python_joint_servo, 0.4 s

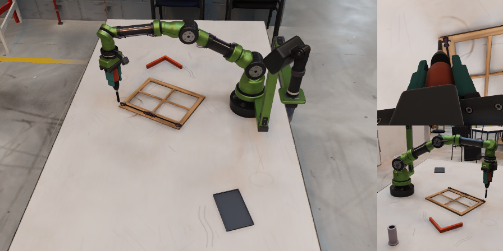R joints -4 54 -2 42 -29 101 -2, 579 30 151, 0 1 -100, -45 -89 -1, 37. Camera 219 1229 1043, 3 -72 -69, -100 -4 -1
arm.servo_j([-0.065, 0.950, -0.041, 0.727, -0.510, 1.764, -0.037])
arm.gripper.move(0.037)

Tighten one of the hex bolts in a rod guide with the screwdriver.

arm.servo_j([-0.065, 0.900, -0.032, 0.840, -0.480, 1.679, 0.003])
arm.gripper.move(0.000)
